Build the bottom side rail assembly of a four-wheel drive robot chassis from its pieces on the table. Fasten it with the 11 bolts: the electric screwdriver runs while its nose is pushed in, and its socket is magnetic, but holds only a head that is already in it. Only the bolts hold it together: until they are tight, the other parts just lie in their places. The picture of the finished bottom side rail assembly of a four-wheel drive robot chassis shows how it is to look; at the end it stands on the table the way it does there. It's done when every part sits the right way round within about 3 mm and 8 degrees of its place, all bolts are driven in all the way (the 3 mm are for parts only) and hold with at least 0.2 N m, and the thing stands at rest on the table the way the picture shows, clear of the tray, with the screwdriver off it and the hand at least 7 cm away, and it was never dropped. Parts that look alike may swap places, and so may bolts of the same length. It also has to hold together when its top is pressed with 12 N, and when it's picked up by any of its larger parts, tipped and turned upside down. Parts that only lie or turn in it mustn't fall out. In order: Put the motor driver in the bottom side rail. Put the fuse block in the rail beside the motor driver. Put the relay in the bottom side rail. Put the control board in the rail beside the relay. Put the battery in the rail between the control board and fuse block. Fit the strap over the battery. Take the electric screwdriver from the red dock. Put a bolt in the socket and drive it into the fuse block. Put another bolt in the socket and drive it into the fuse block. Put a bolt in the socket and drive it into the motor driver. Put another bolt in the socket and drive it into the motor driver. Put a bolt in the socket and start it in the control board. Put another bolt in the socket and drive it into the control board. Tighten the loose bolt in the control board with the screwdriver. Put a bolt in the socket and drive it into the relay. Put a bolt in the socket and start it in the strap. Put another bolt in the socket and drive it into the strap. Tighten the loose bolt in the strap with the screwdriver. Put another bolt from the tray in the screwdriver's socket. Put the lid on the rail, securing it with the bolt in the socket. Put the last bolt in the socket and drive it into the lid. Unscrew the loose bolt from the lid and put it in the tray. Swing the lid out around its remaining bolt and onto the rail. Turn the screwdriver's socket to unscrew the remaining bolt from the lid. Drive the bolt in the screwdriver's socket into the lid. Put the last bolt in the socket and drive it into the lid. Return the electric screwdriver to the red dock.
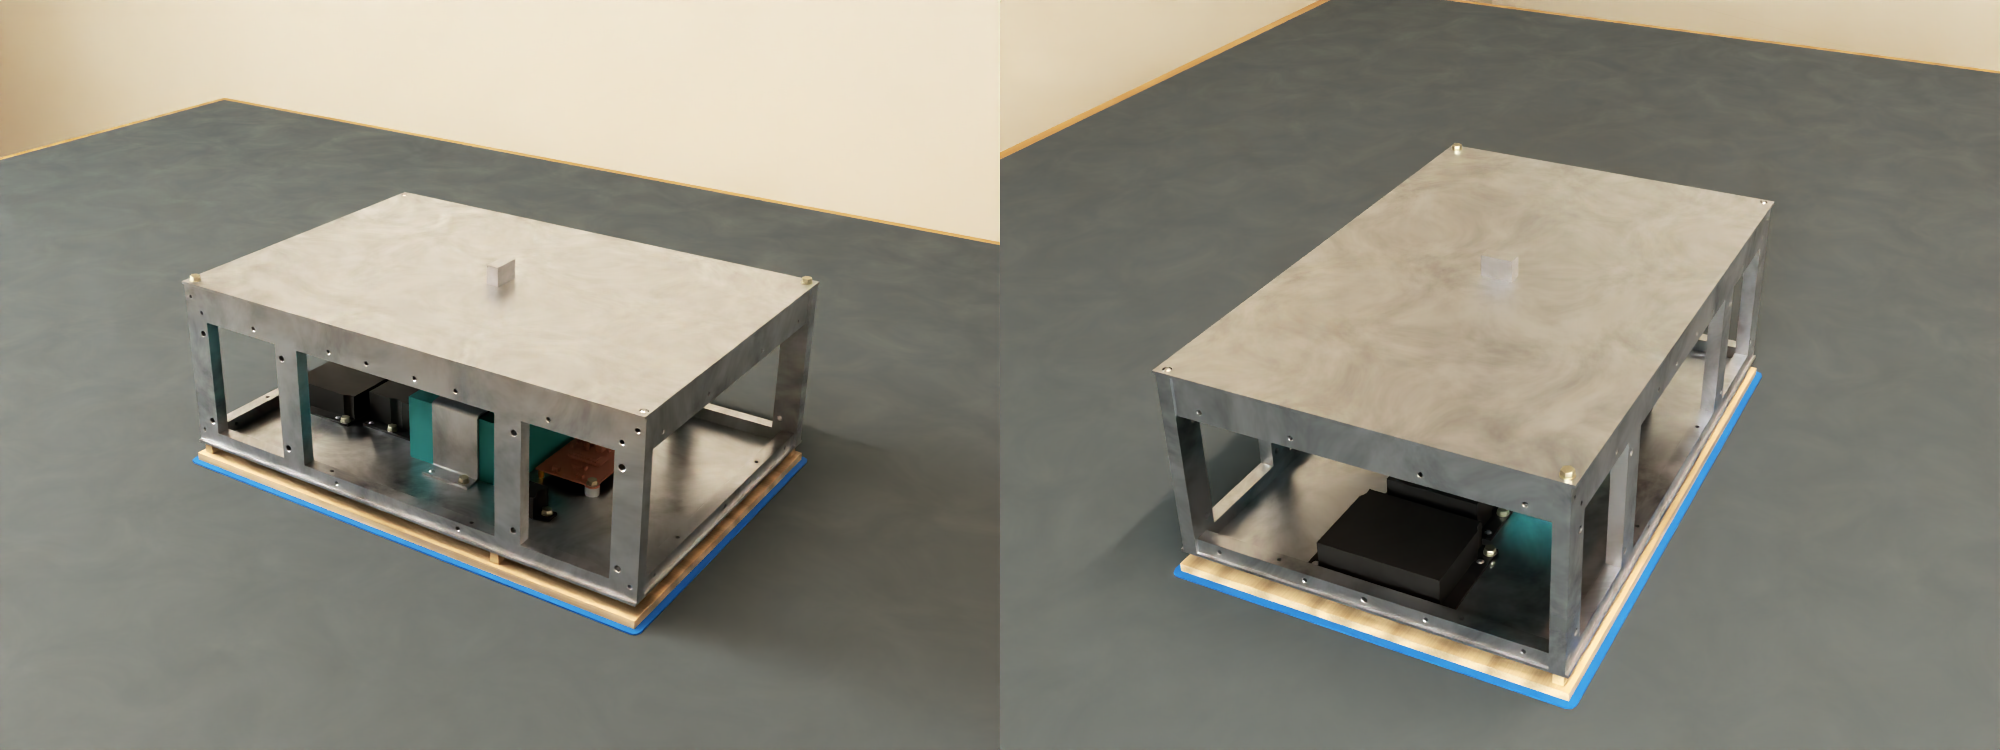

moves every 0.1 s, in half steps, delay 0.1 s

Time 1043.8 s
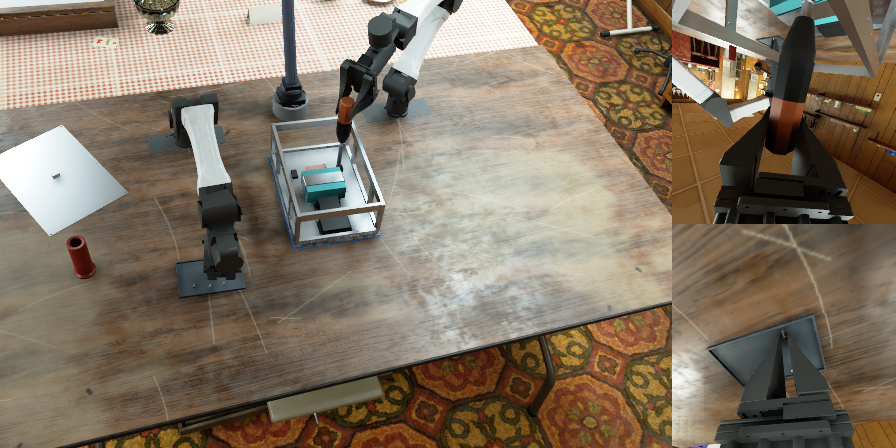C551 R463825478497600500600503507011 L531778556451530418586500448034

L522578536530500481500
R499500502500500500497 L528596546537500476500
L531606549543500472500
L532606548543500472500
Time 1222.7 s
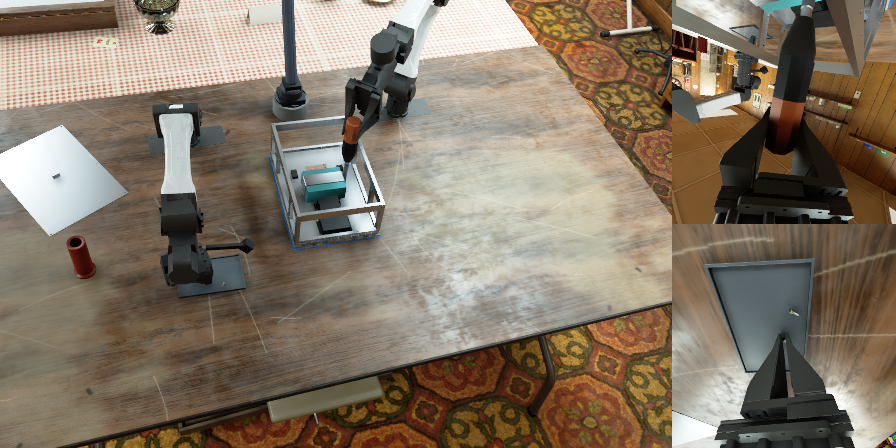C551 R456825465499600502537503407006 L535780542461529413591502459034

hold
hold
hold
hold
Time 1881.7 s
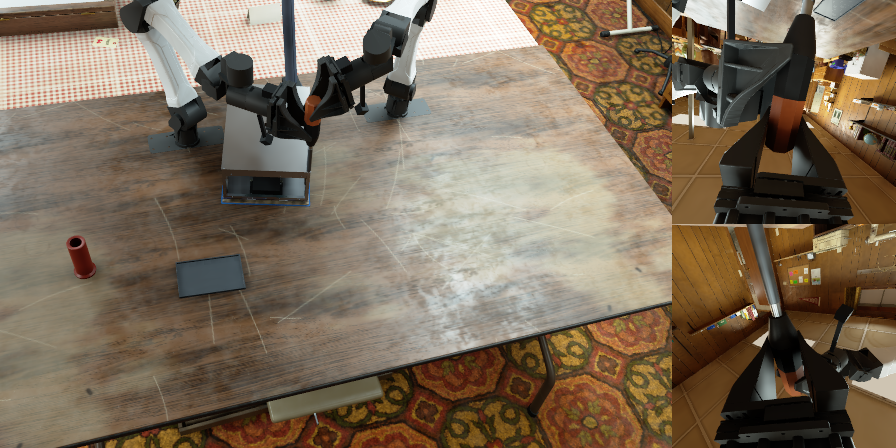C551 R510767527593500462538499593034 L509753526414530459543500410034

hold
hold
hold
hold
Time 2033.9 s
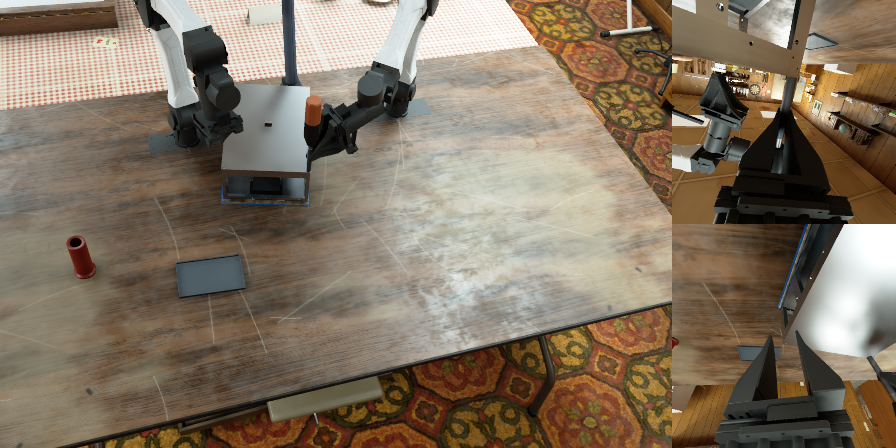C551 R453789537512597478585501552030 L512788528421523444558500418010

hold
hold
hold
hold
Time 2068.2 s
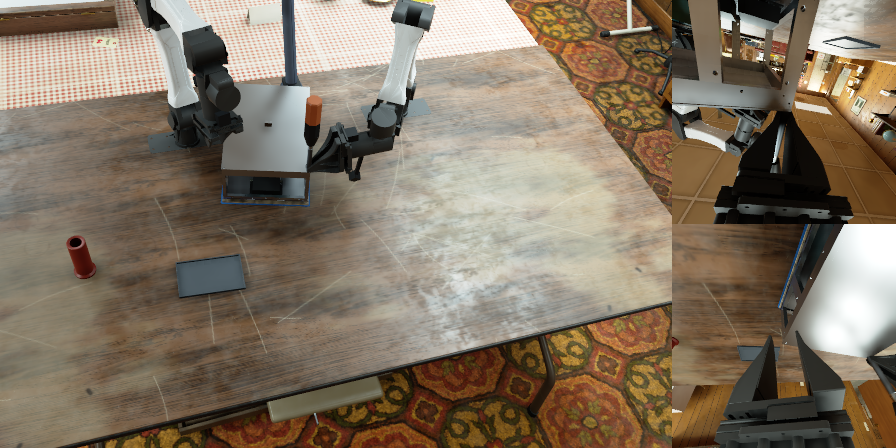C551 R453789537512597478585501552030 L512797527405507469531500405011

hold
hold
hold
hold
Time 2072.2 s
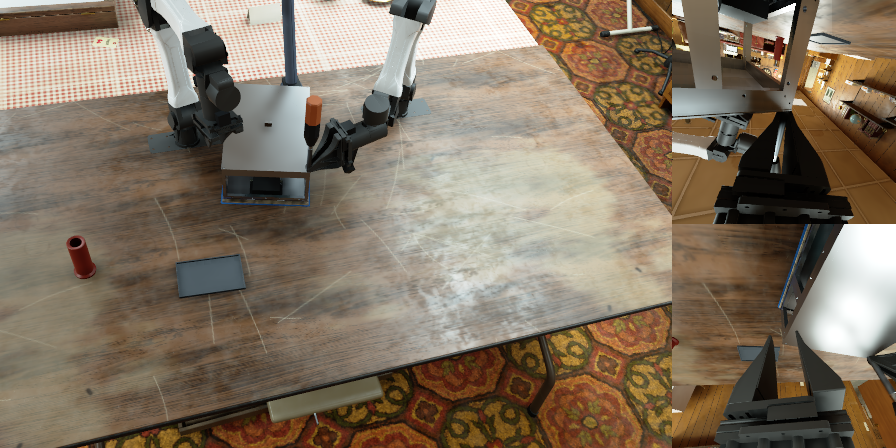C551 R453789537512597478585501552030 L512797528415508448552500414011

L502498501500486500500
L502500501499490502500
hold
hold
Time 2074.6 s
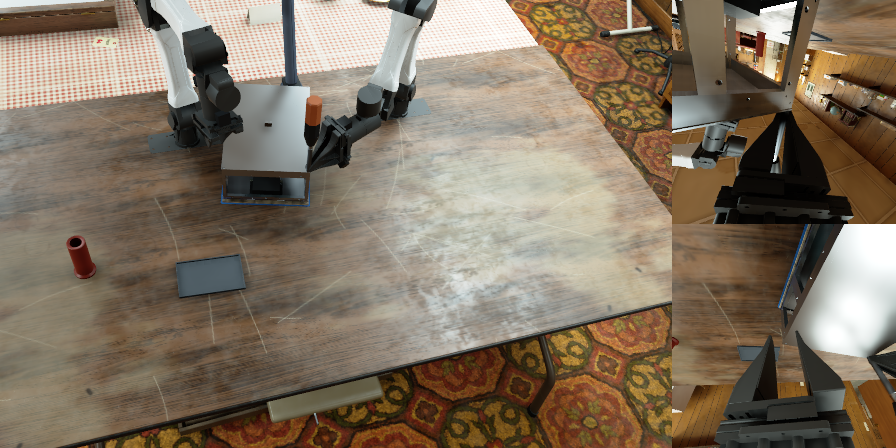C551 R453789537512597478585501552030 L512797528424508435565501424010

hold
L500498500500496500500
L500498500500492500500
L502498501499488502500
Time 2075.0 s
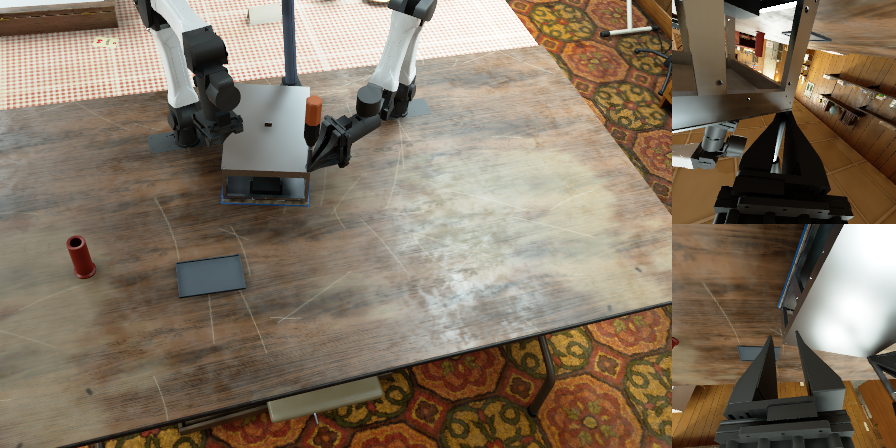C551 R453789537512597478585501552030 L512797528425508434566501425010

L502498501499486502500
hold
hold
L499498502500498500500
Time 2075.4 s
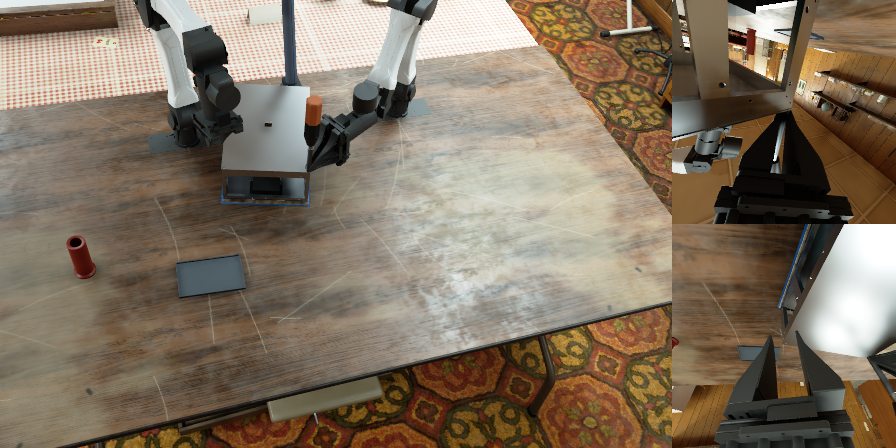C551 R453789537512597478585501552030 L512797528430508429571501430010

hold
hold
hold
hold
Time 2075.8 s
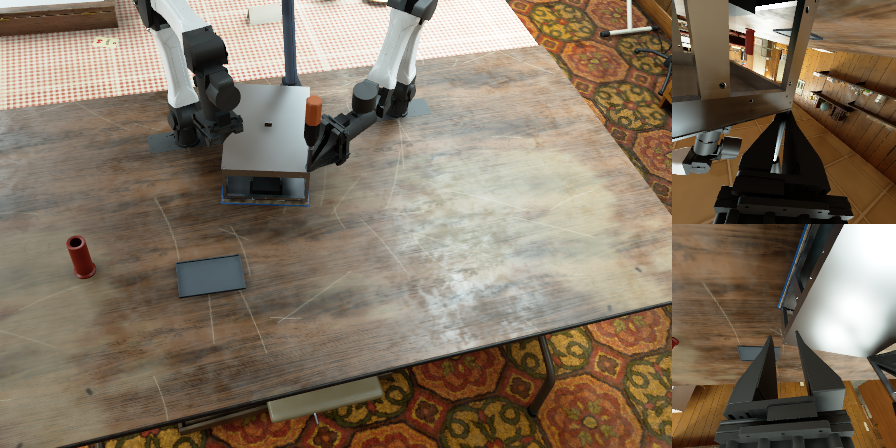C551 R453789537512597478585501552030 L512797528431508428572501431010

hold
hold
hold
L500498500500498500500
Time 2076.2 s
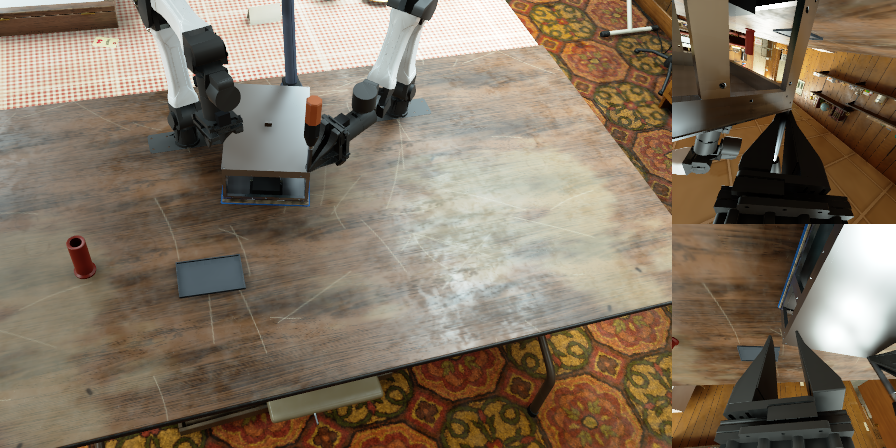C551 R453789537512597478585501552030 L512797528431508428572501431010

L500498500499494502500
L500498500499490502500
L499498502500488500500
L499498502500488500500
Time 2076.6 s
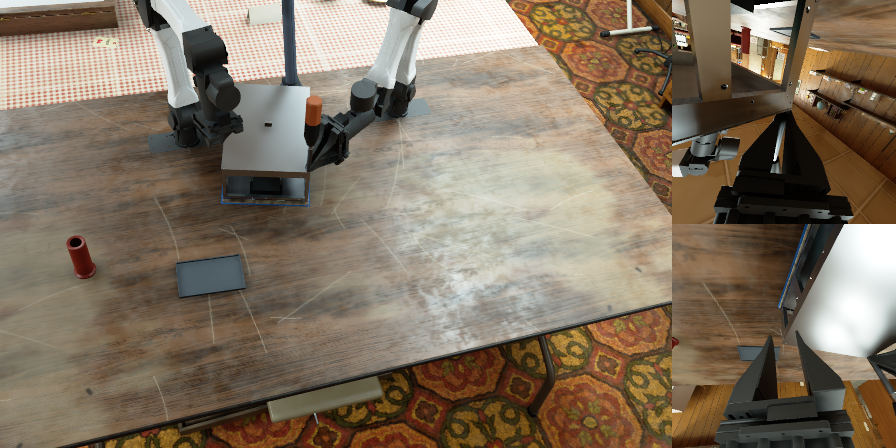C551 R453789537512597478585501552030 L512797528434508425575501434010

hold
hold
hold
hold
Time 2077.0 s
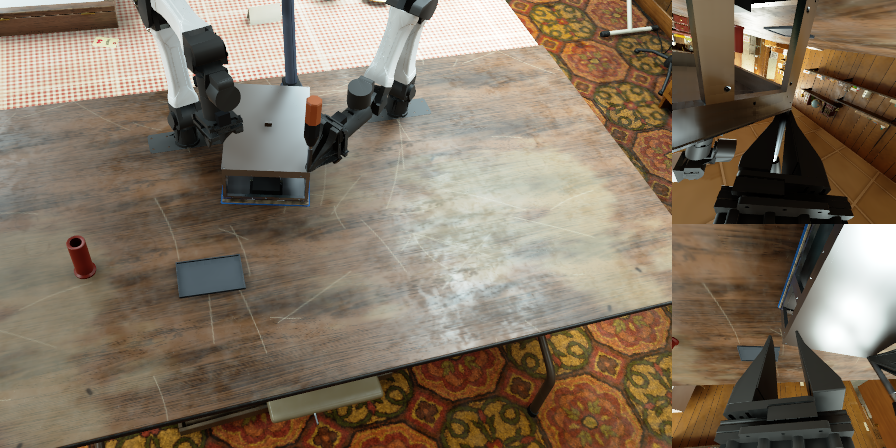C551 R453789537512597478585501552030 L512797529437508422578500437010

hold
hold
hold
hold
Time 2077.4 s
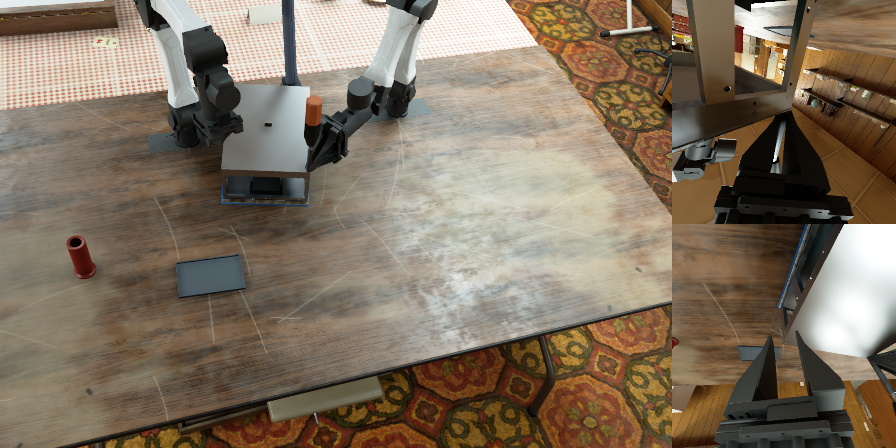C551 R453789537512597478585501552030 L512797529437508422578500437010

hold
hold
hold
hold
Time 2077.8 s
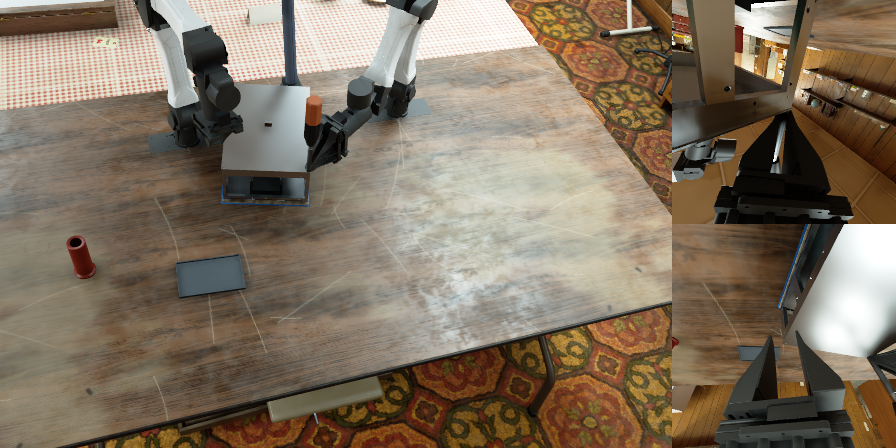C551 R453789537512597478585501552030 L512797529437508422578501437010

hold
hold
hold
hold
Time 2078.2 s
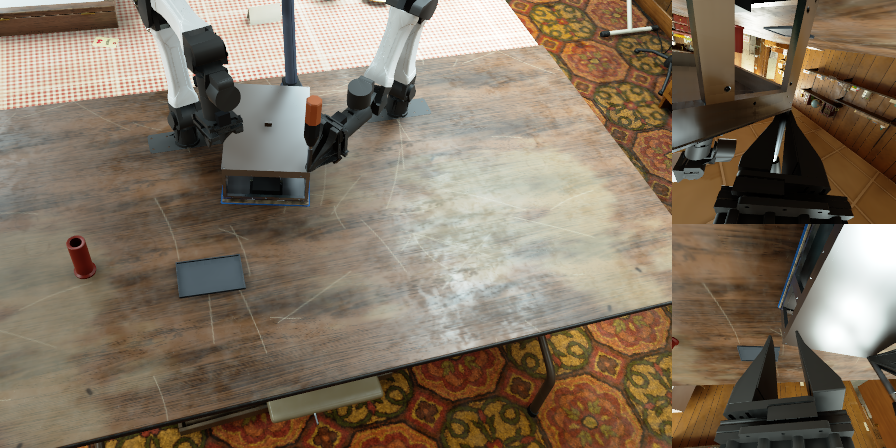C551 R453789537512597478585501552030 L512797529437508422578501437010

hold
hold
hold
hold
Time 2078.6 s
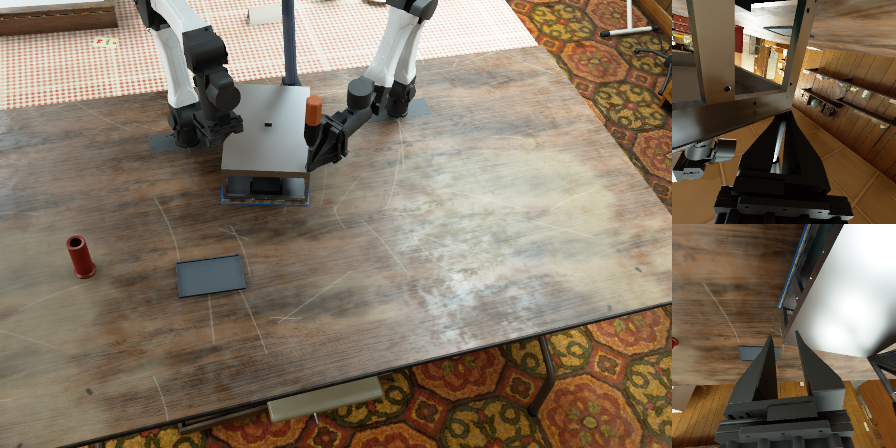C551 R453789537512597478585501552030 L512797529438508422578501437010

hold
hold
hold
hold
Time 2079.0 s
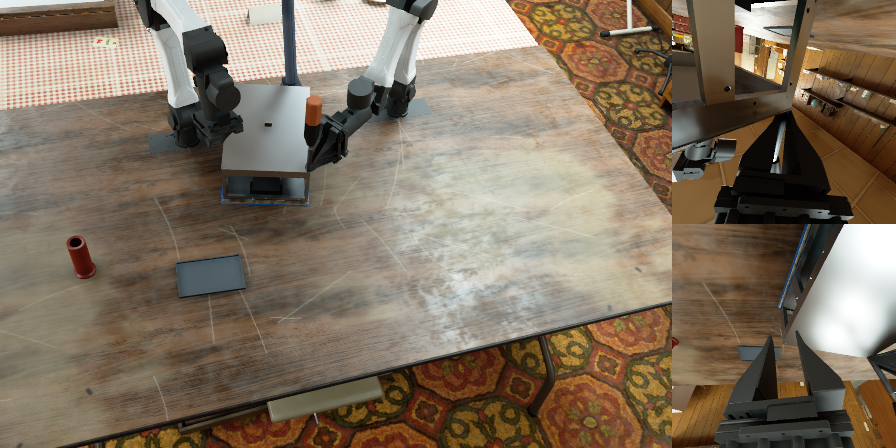C551 R453789537512597478585501552030 L512797529438508422578501437010

hold
hold
hold
hold
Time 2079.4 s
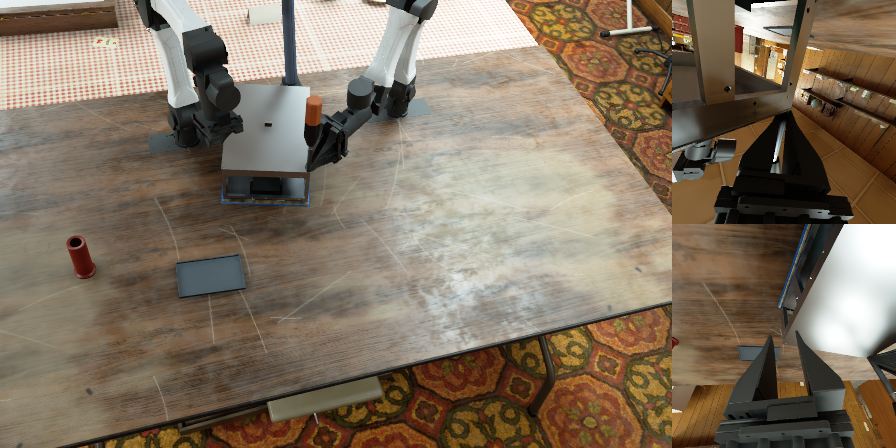C551 R453789537512597478585501552030 L512797529438508422578501437010

hold
hold
hold
hold
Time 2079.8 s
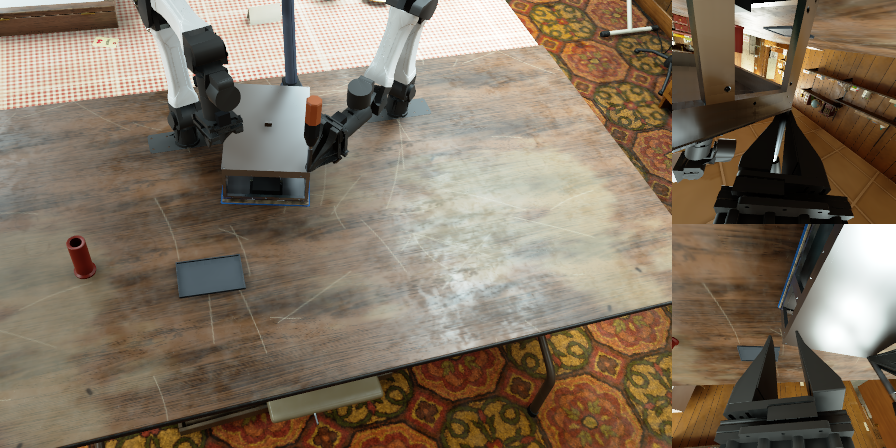C551 R453789537512597478585501552030 L512797529438508422578501437010

hold
hold
hold
hold
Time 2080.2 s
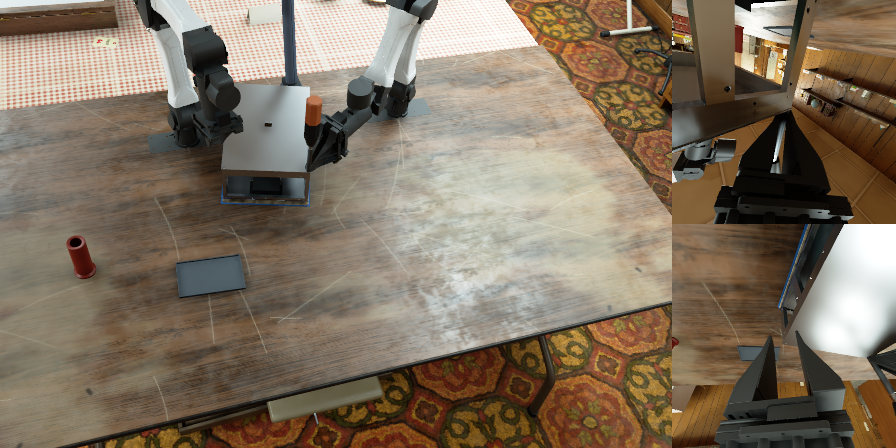C551 R453789537512597478585501552030 L512797529438508422578501437010

hold
hold
hold
hold
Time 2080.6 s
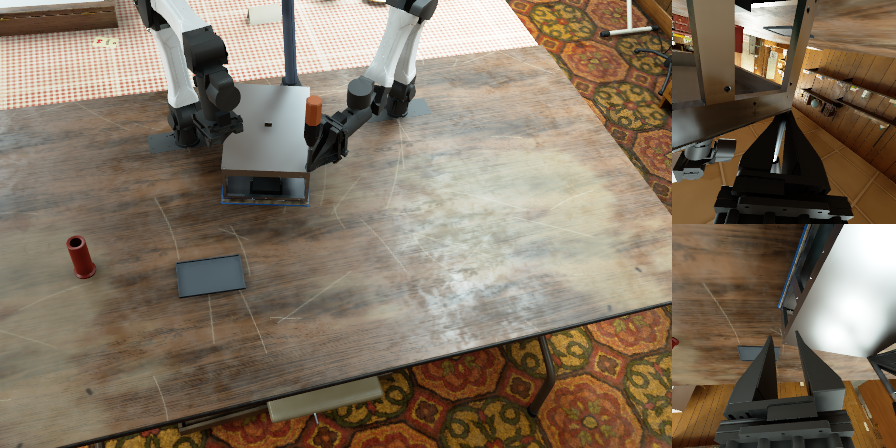C551 R453789537512597478585501552030 L512797529438508422578501437011

hold
hold
hold
hold
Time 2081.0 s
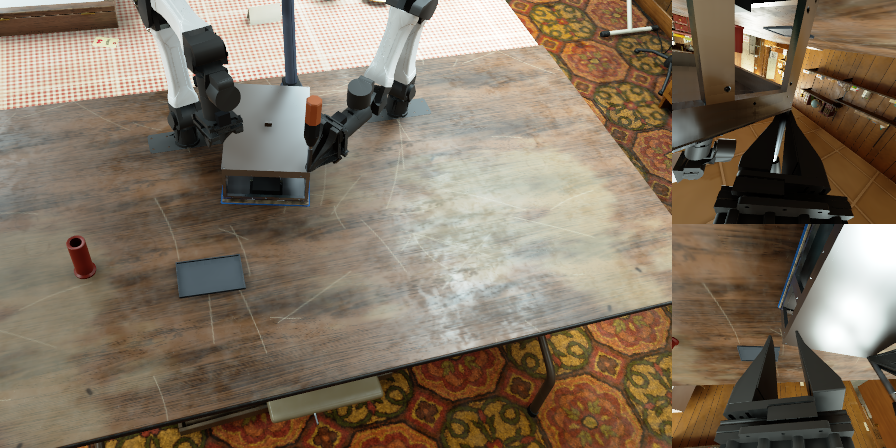C551 R453789537512597478585501552030 L512797529438508422578501437010

hold
hold
hold
hold
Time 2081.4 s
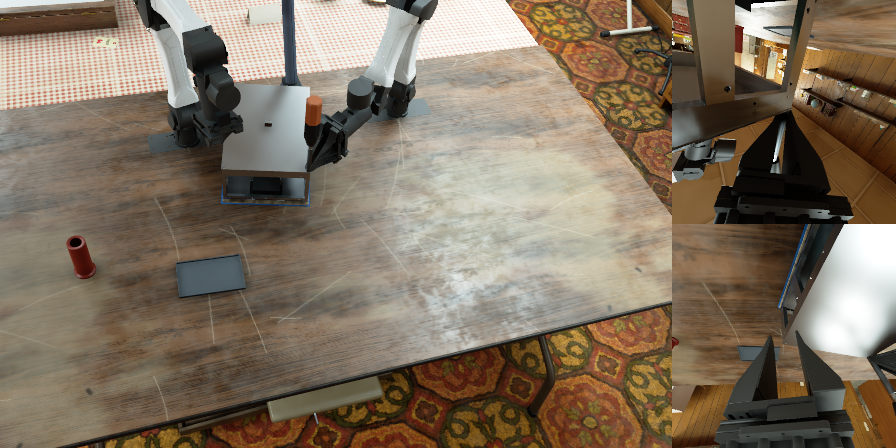C551 R453789537512597478585501552030 L512797529438508422578501437010

L499498502500502500516
hold
hold
L500500500
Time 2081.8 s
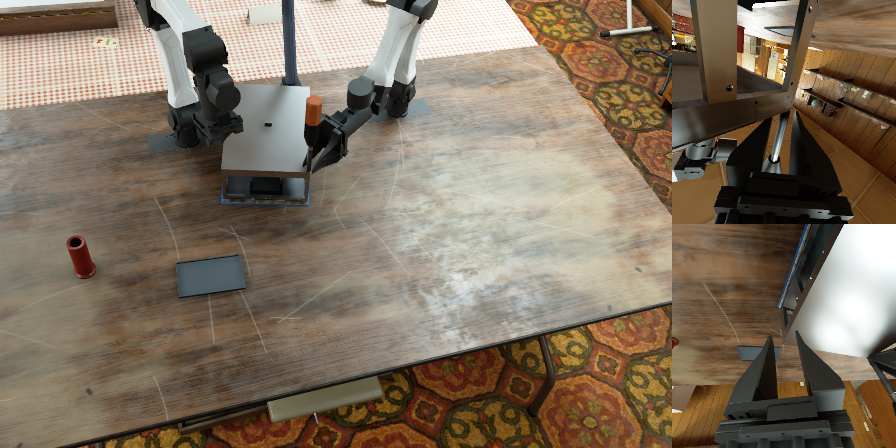C551 R453789537512597478585501552030 L512797529437508423578501437026

hold
hold
hold
hold
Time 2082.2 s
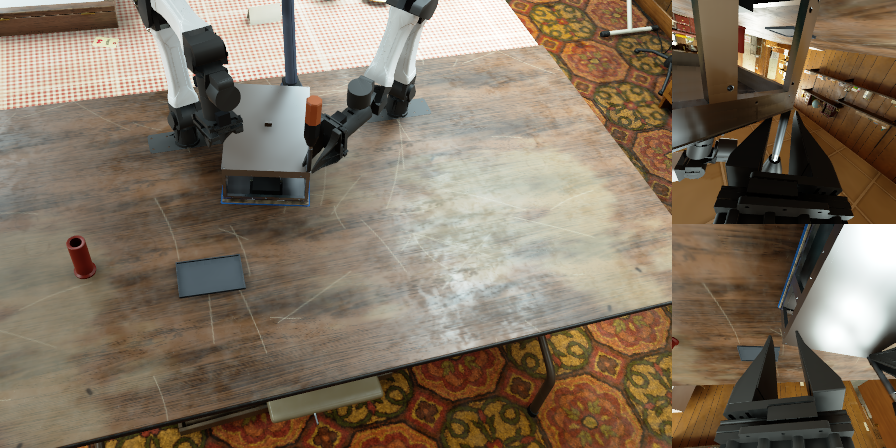C551 R453789537512597478585501552030 L512797529437508423577501437026

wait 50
R503502504500498500500 L499498502
R507502508500494500500 L501496503
R513504513500490500500 L505494507
R523506525501482498500 L512490515500500500500
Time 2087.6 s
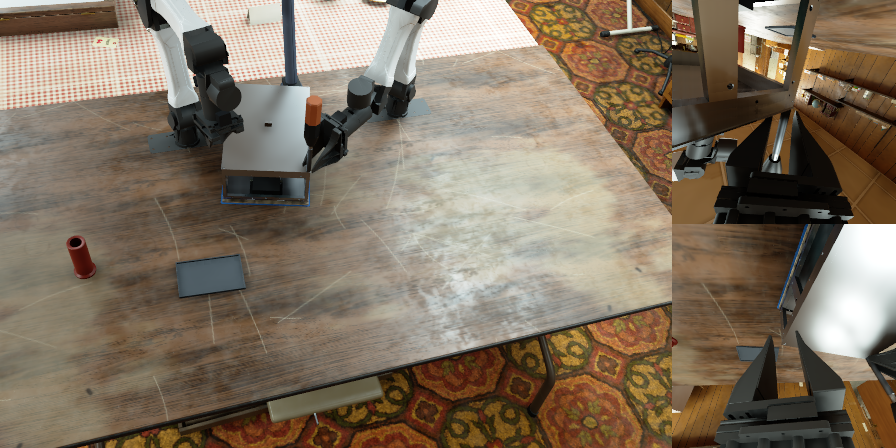C551 R454789538512597478585501553030 L512797529437508423577501437026

R530508538503474499500 L518486522
R536510549502466501500 L520476528498500499500
R538510557502460501500 L520466528496502496500
R537508564502458501500 L521450520495504493500
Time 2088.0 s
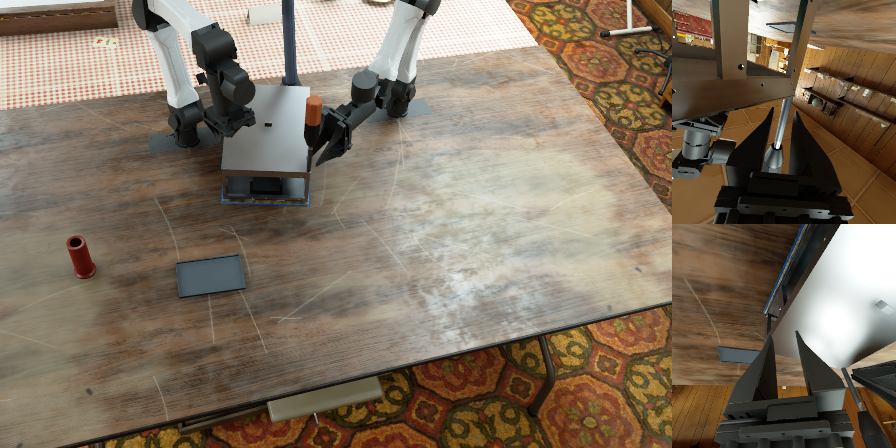C551 R458790543515597481577501564030 L514794532437507423577501437026

R533504564502460501497 L521438513495506488500
R527502567502460501496 L521430506496508485500
R521502569501458503497 L522426505502510483512
R516500571501458503500 L525424504506514483500
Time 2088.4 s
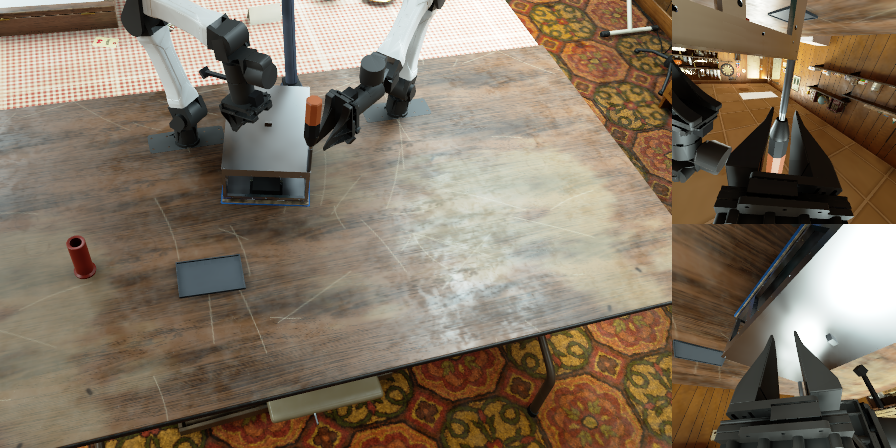C551 R466792555519597487556500583026 L518784535435508424575495435026

R511498571501458503497 L523420503512516486532
R504496572501460503500 L513416500514516489500
R498496571501460503497 L502412496513516496500
R490496569500458500500 L492414494513514502500
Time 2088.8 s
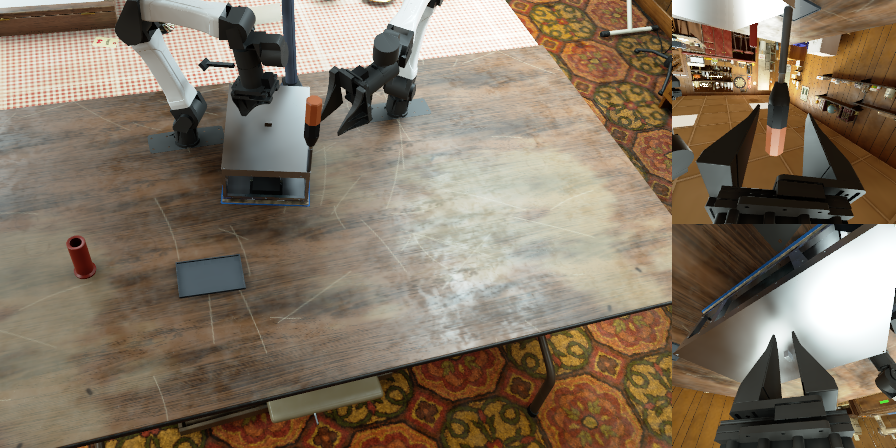C551 R469792570520598494527500596021 L522767535429519432568492427060

R485496564500458500497 L487424494511512505500
R481498560499460502500 L487442494509508505500
R479498554499460502497 L489462495507506504500
R477498549499464502500 L495480497
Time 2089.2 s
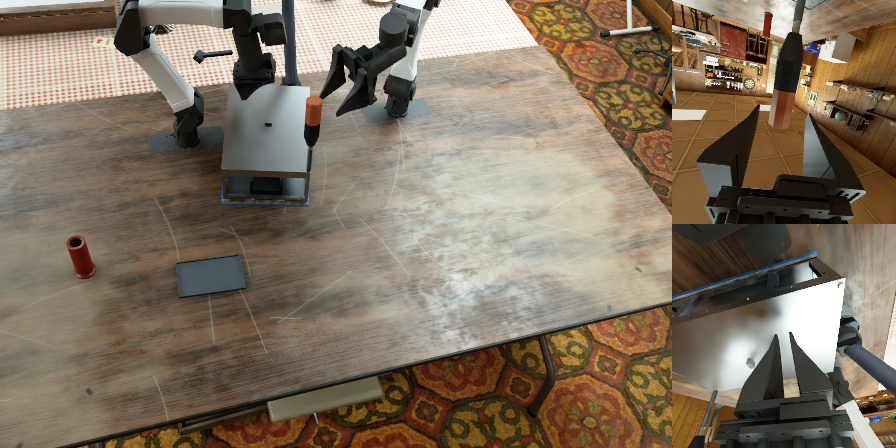C551 R467791584520598501499499600015 L520752534423522439562499421060

R479498541499470502497
R485500530501478503500
R488500519502486501497
hold
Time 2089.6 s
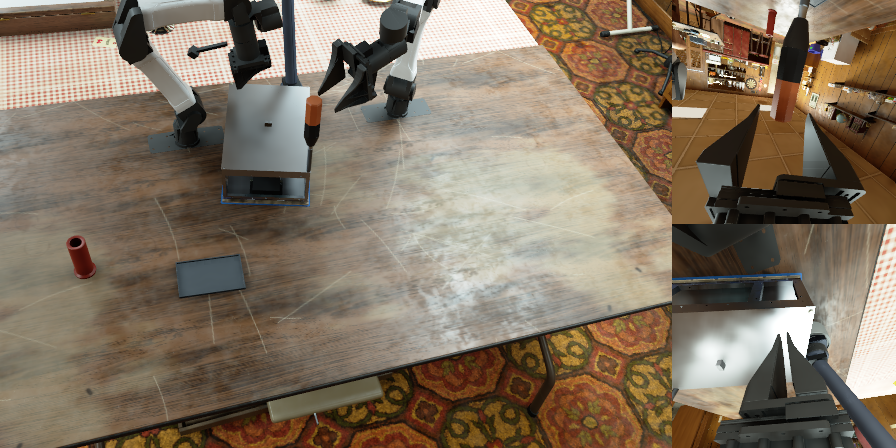C551 R463791592518598504479499598008 L520749534423522441561500421060

R496498503500498500500
hold
R499500502
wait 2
R500500500
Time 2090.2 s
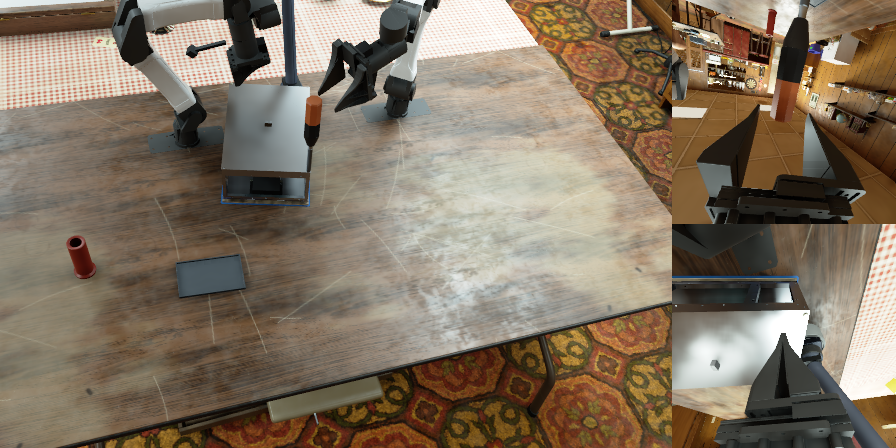C551 R462791593518598505476499597000 L520749534423522441561500421060

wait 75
L497502501
R500502500 L496504500500500500497
R502504501 L494504495500500500507
R502506501 L489504490
R502508501 L482504487
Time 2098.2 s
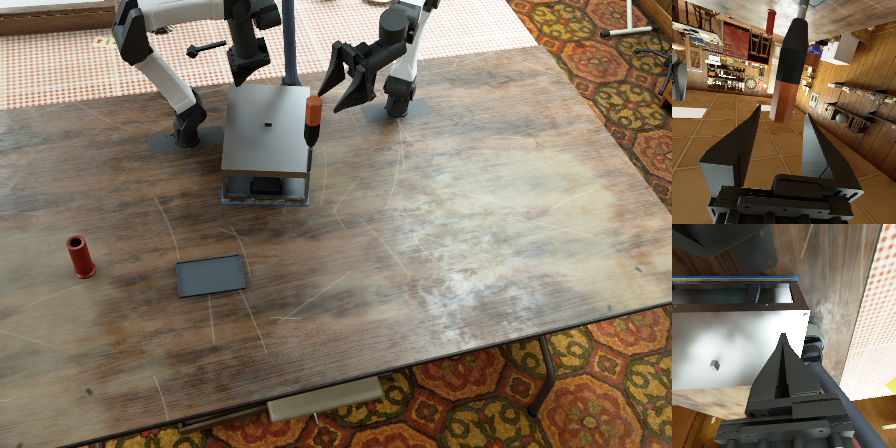C551 R462791593518598505476499597000 L519750533423522441561500421057

R501510503 L477506484499498502495
R501512503 L474506480
R501512503 L474506480
R501510503 L473506482
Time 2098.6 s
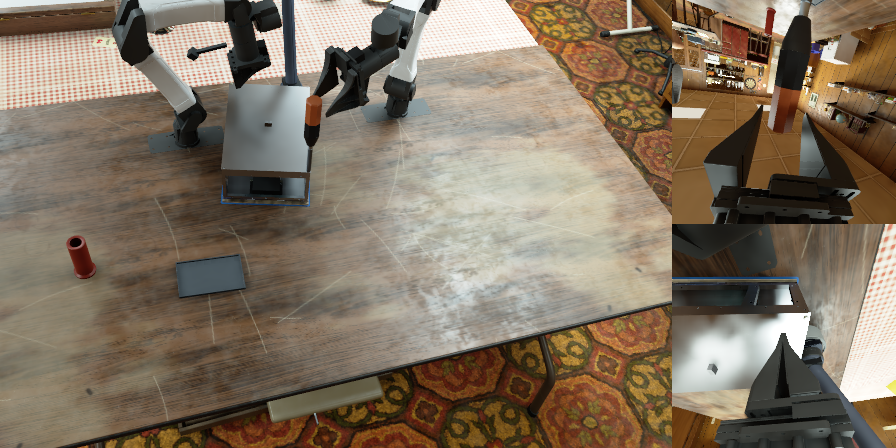C551 R463793593518598505476499597000 L515751530423522440561500421052

R501510503498500499500 L471508481500500500496
L473508482
R502504501 L477508484
L484504487
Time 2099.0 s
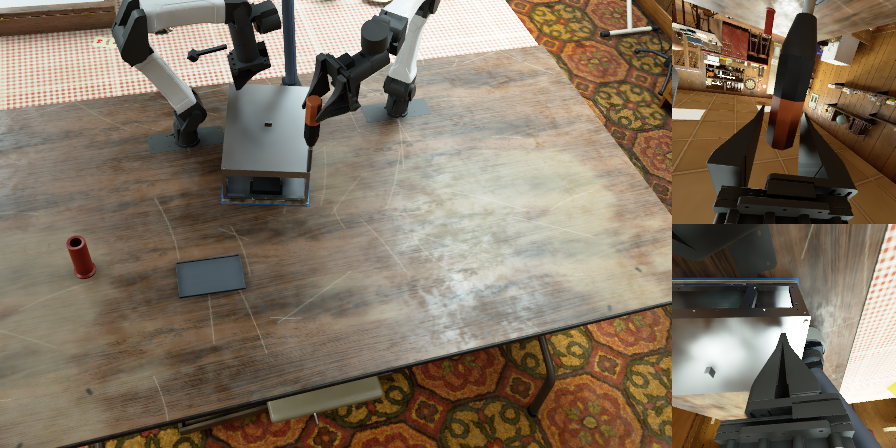C551 R463795594518598505476500597000 L510753527423522440561500421048

R500502500 L488502492
L494500495
hold
hold
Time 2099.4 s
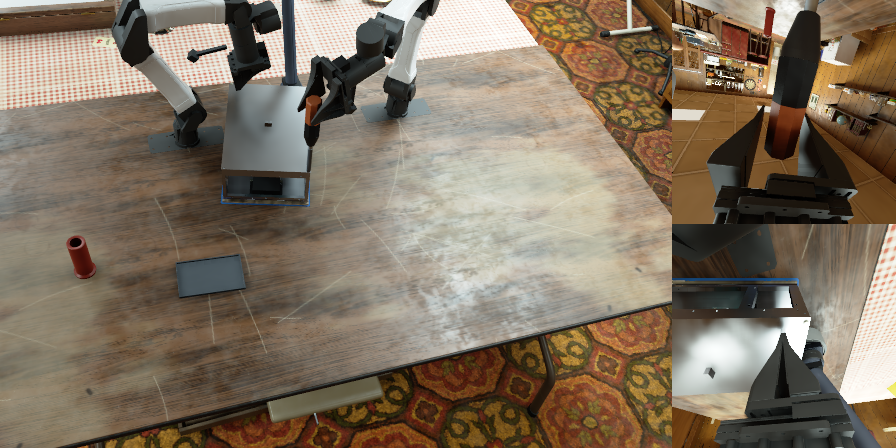C551 R462795594518598505476500597000 L508754525423522440561500421048

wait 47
L498498499499500502460
L498498499499500502460
L501500498500498500460
L500500500500500500490
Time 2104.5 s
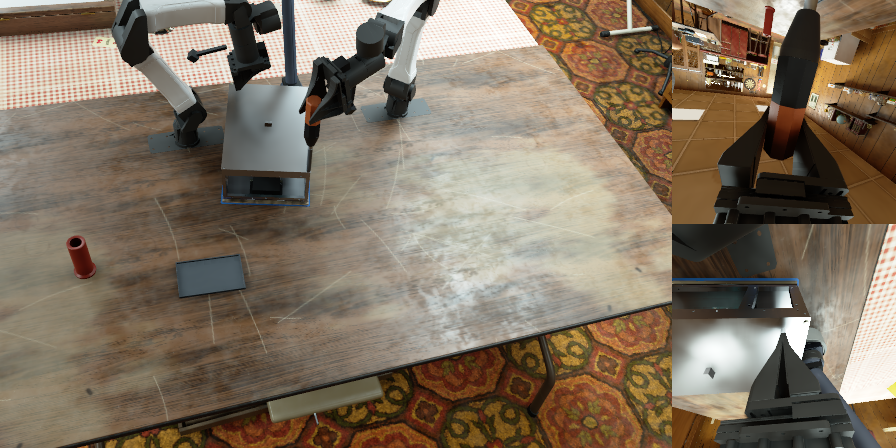C551 R462795594518598505476500597000 L508753525423522440562500421036

L500500500500500500490
L497500501500500500490
L500500500
hold
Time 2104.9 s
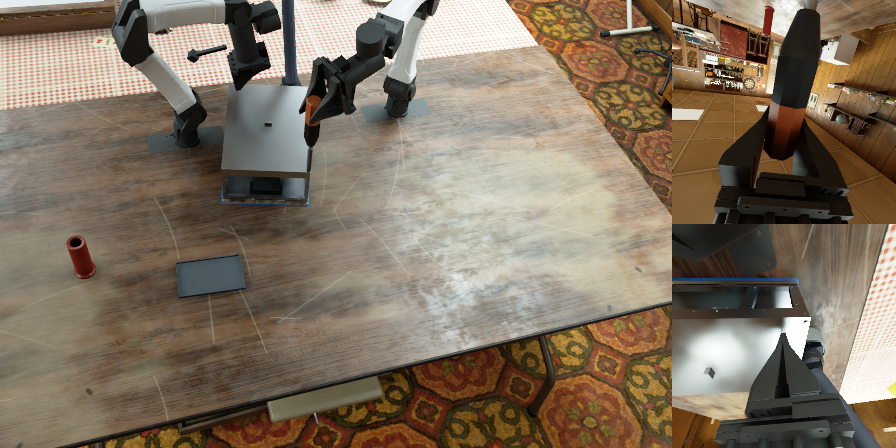C551 R462795594518598505476500597000 L508753525423522440562500421036

hold
hold
hold
hold
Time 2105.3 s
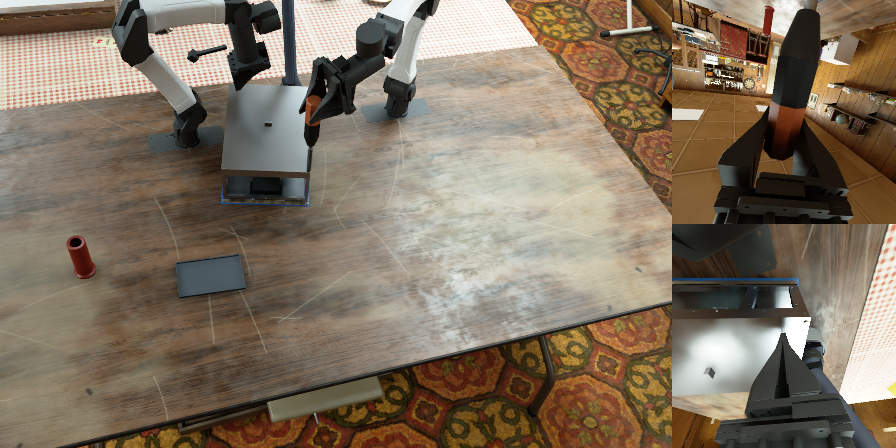C551 R462795594518598505476500597000 L508753525423522440562500421036

hold
hold
hold
hold
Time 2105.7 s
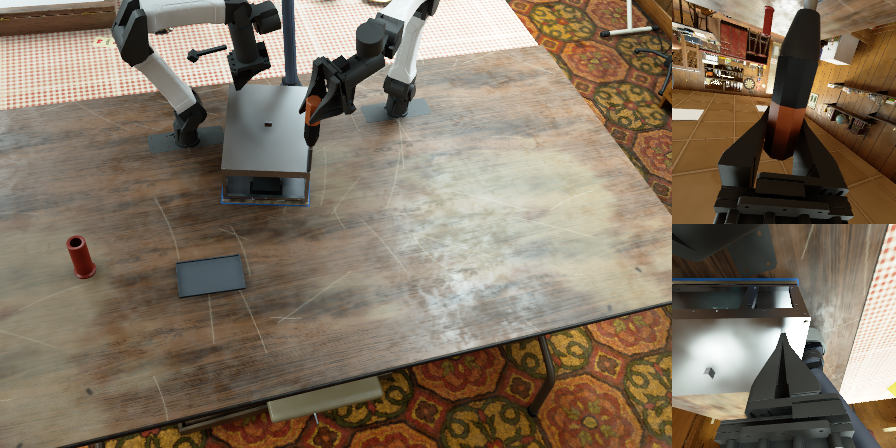C551 R462795594518598505476500597000 L508753525423522440562500421036

hold
hold
hold
hold
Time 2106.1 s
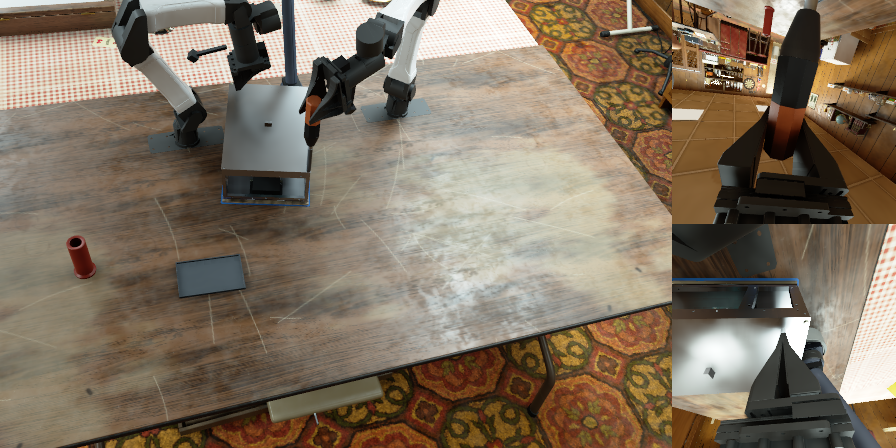C551 R462795594518598505476500597000 L508753525423522440562500421036

hold
hold
hold
hold
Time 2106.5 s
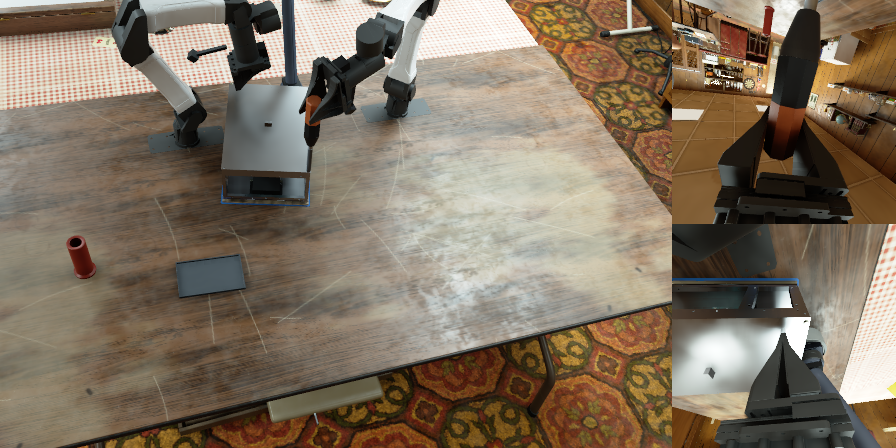C551 R462795594518598505476500597000 L508753525423522440562500421036

hold
hold
hold
hold
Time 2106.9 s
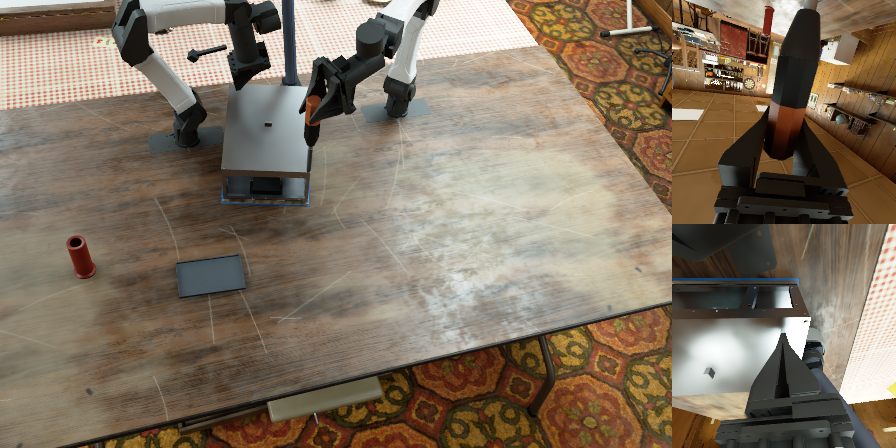C551 R462795594518598505476500597000 L508753525423522440562500421036

R503502499
R501504498
R501504498500500500500
R499504497
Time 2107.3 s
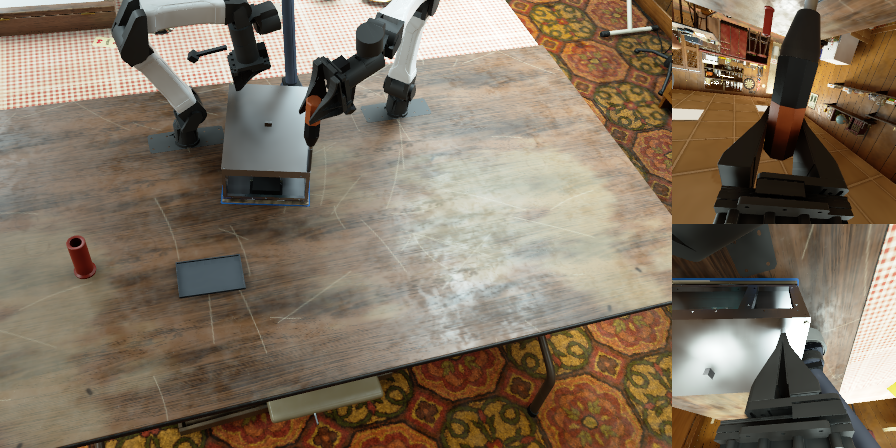C551 R462795594518598505476500597000 L508753525423522440562500421036

R499504497499500502500
R499504497
R497506496498500504500
hold
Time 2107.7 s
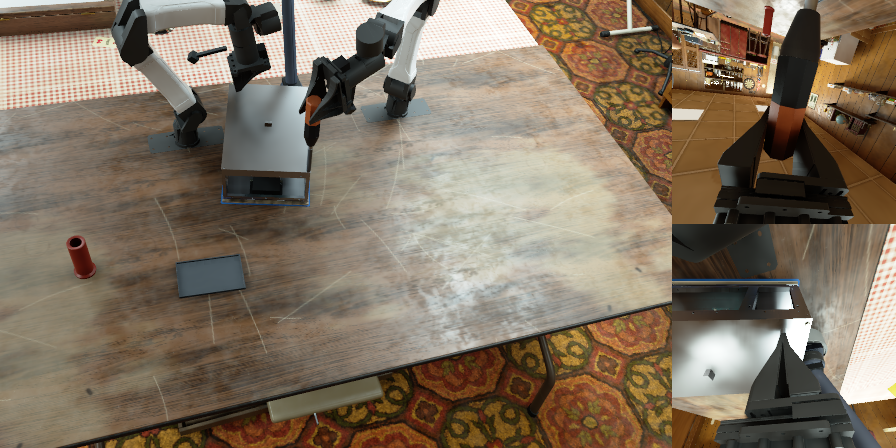C551 R462796593518598505476500597000 L508753525423522440562500421036

R496508496
R493508496497500505500
R492510494
R490510493496500504500
